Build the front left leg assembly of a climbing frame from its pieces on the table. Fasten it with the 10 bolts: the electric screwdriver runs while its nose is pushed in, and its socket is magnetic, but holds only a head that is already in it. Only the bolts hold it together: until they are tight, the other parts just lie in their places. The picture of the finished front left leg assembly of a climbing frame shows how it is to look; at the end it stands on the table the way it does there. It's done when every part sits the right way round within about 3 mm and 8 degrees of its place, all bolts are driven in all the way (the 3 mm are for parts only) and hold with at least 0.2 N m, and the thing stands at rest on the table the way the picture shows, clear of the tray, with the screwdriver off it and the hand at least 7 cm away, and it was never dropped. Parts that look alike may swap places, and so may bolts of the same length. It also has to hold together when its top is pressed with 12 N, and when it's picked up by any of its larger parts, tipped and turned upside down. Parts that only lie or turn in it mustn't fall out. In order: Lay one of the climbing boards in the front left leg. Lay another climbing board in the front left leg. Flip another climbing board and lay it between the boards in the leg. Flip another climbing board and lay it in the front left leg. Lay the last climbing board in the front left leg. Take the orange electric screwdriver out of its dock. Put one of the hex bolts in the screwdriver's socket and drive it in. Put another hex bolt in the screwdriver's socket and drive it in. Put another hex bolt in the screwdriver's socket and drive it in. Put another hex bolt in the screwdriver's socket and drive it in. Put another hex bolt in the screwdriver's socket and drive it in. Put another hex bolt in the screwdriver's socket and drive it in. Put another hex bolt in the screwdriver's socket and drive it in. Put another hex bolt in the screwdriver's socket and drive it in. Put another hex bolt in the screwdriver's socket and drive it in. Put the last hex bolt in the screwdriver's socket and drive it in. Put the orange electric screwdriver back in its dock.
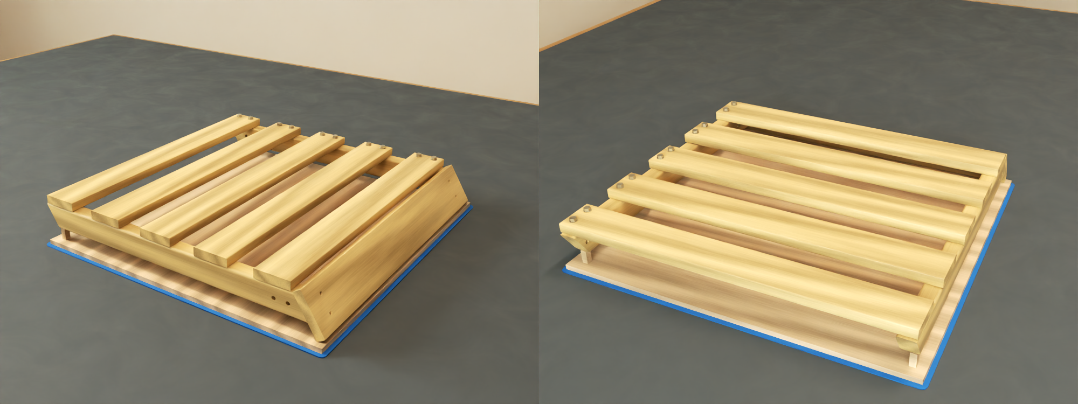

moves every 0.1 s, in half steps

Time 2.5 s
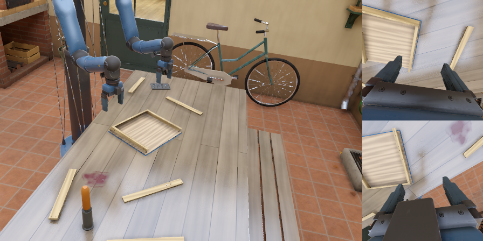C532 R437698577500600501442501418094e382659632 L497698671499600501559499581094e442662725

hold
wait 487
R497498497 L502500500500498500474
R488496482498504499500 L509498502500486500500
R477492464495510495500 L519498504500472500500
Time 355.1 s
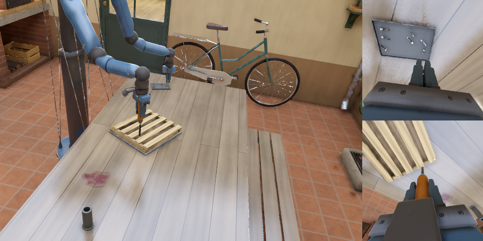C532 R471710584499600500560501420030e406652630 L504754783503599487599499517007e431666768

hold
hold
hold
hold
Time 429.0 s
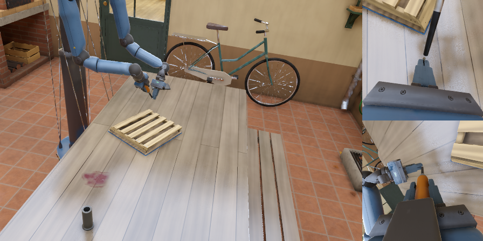C532 R470721684526576559469564430030e375669660 L481753708476582448409500542002e425668755

R504506507
R501504504
R500500502
R499500502
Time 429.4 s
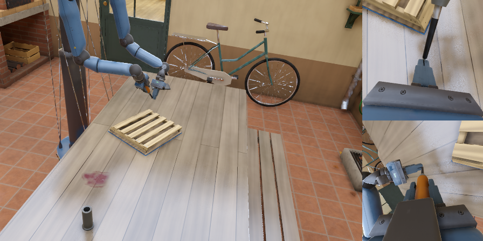C532 R471723685526576559469565430030e375669660 L481753708476582448409500542002e425668755

hold
R498500500
R500500498
hold
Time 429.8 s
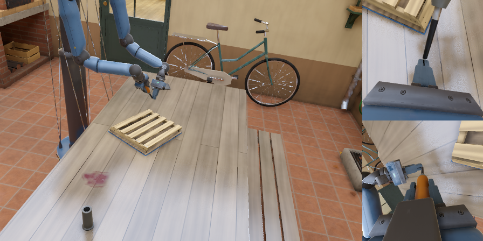C532 R471723685526576559469565430030e375669660 L481753708476582448409500542002e425668755

R502496501
hold
R499496502
R496498501
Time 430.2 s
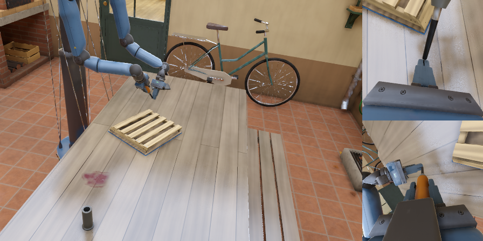C532 R471723686526576559469564430030e375669660 L481753708476582448409500542002e425668755

R496500499
R498502499503504503500
R500500500504510509500 L500498500
R502498501501506504500
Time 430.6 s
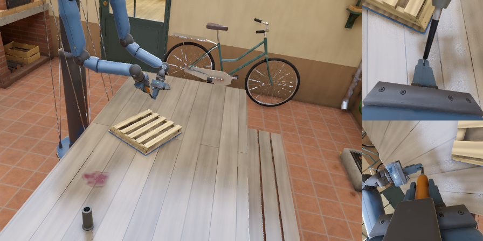C532 R471723686526576559464565433030e375669660 L481753708476582448409500542002e425668755

R502500501495486489500
R500502502494480485500
R499500502499496496500
R499500502503508505500
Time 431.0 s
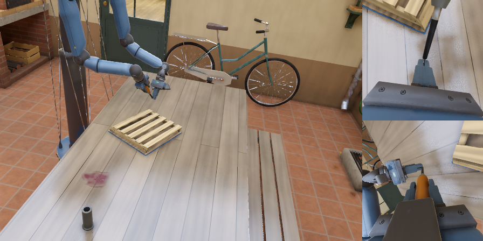C532 R471723686526576559473565429030e375669660 L481753708476582448409500542002e425668755

R500500502503506505500
hold
hold
hold
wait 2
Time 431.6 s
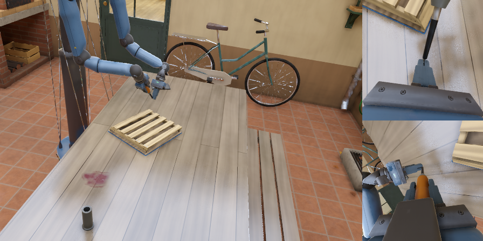C532 R471723686526576559469565430030e376669660 L481753708476582449409500542002e425668755

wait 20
R498500500
R498498500
R500496498
hold
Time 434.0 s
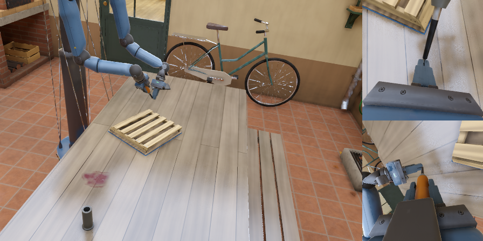C532 R471723685526576559469565430030e375669660 L481753708476582448409500542002e425668755

R500496502
R499498502
R498500500
R500500498
